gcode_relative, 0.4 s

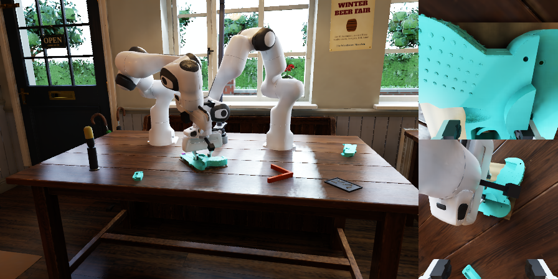R 552 -7 227, -47 -9 -88, 54 75 -37, 74. L 408 -9 44, 0 0 -100, 62 -79 0, 55. Camera 1712 312 474, -95 -21 -25, -21 98 -2

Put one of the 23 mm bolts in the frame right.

T2 G91 G1 X-0.8 Y0.2 Z1.6 A0.0 B0.0 C0.0 S48.7
